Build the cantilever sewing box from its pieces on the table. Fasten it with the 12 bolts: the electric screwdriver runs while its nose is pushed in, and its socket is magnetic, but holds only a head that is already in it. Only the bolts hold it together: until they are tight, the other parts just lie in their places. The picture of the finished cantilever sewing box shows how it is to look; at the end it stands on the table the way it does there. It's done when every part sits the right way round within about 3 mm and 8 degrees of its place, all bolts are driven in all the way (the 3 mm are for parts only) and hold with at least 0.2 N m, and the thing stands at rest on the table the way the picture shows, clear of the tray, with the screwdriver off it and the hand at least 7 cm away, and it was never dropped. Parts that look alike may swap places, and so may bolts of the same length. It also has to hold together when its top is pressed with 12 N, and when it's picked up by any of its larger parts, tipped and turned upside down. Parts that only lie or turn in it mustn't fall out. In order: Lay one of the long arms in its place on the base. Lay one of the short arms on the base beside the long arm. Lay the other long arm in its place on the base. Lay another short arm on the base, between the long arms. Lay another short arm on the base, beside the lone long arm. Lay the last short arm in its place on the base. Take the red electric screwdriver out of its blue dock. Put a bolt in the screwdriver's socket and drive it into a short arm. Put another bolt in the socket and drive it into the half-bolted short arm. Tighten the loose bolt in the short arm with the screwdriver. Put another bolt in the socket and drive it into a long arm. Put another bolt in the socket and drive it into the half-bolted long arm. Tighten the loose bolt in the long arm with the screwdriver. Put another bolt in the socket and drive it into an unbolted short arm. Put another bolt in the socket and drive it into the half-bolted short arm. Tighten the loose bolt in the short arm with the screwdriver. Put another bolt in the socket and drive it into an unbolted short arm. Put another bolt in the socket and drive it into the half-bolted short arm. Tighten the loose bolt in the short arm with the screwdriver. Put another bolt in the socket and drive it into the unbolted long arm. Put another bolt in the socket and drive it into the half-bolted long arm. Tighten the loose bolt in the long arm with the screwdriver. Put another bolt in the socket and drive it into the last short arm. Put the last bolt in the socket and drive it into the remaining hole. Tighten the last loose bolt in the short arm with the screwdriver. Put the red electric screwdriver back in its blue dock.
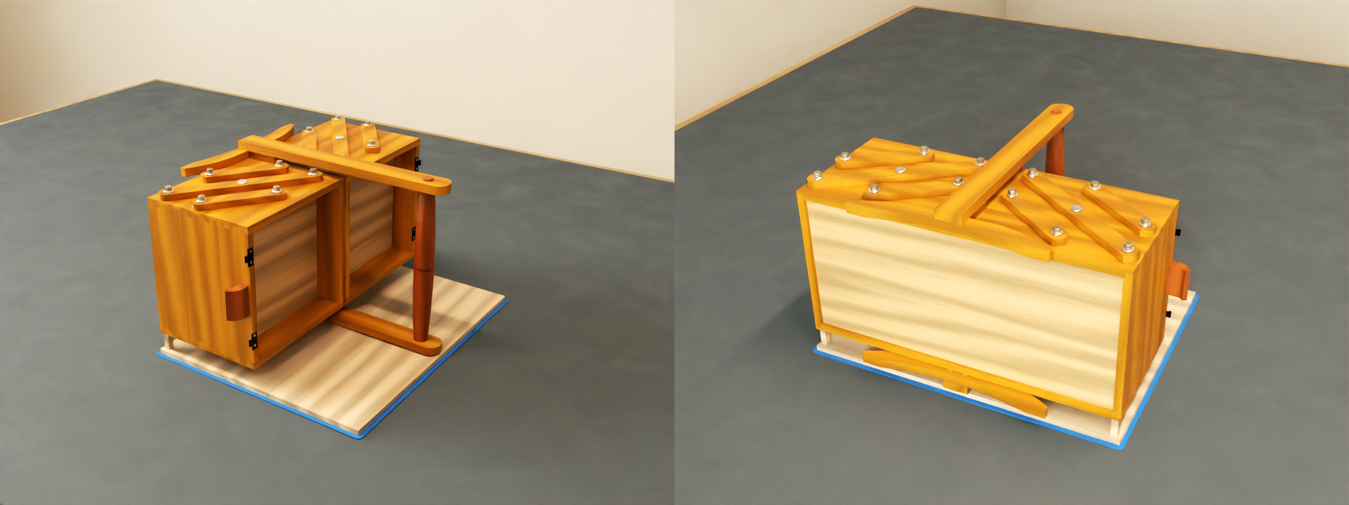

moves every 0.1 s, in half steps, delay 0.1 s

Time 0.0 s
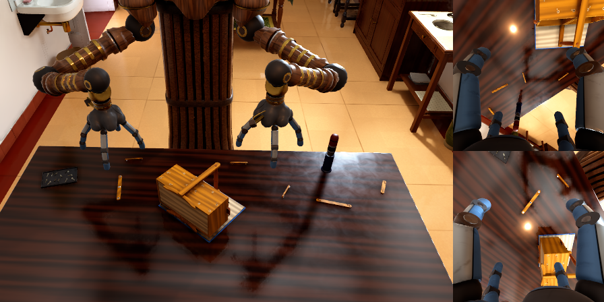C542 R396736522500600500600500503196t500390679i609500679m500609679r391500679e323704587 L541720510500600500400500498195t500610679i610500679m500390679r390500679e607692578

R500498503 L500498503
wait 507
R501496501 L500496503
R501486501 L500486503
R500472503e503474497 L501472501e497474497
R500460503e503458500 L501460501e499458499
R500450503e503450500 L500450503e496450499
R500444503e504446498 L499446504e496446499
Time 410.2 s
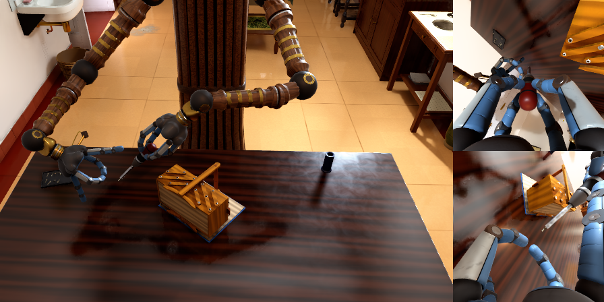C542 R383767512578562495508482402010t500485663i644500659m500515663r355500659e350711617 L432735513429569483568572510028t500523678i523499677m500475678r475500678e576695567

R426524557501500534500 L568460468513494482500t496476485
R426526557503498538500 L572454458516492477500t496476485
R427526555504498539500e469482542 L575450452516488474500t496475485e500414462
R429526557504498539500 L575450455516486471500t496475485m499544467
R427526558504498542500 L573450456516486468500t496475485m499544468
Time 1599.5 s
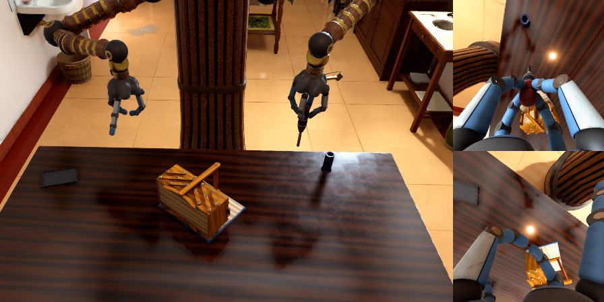C542 R402734570500600500597500477009t500486663i646500657m500514663r354500658e323678637 L580714548497600502587504451028t500523677i522500677m501476678r476500678e645604619

L596516543t502472482
L595514544t502472481
L591514543t502472481e519514577
L587514542t502472482
L574522535t502472482
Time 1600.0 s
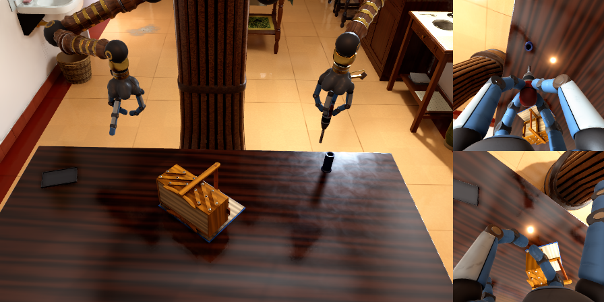C542 R402734570500600500597500477009t500486663i646500657m500514663r354500658e323678637 L606719559496600502587504451028t500523677i522500677m501476678r476500678e652607643

L558532526t502472482e505508527
L535540516t502472481e503506503
L516540506t502472481
L503534503t502472482
L499524501t502472482
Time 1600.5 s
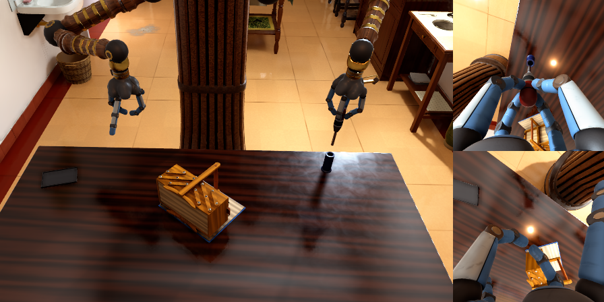C542 R402734570500600500597500477009t500486663i646500657m500514663r354500658e323678637 L620729565496600503587504451028t500523677i522500677m501476678r476500678e654610650

L497510503t502472482
Lt502472481
Lt502472481
Lt502472482
Lt502472482
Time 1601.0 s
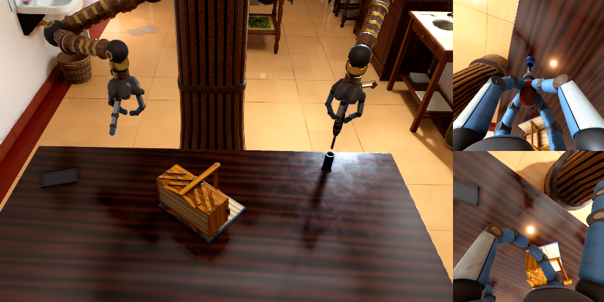C542 R402734570500600500597500477009t500486663i646500657m500514663r354500658e323678637 L620733565497600503587504451028t500523677i522500677m501476678r476500678e655613650

Lt502472482
Lt502472481
Lt502472481
Lt502472482
Lt502472482
Lt502472482
Lt502472481
Lt502472481
Lt502472482
Lt502472482
Lt502472482
Lt502472481
Lt502472481
Lt502472482
Lt502472482
Lt502472482
Lt502472481
Lt502472481
Lt502472482
Lt502472482
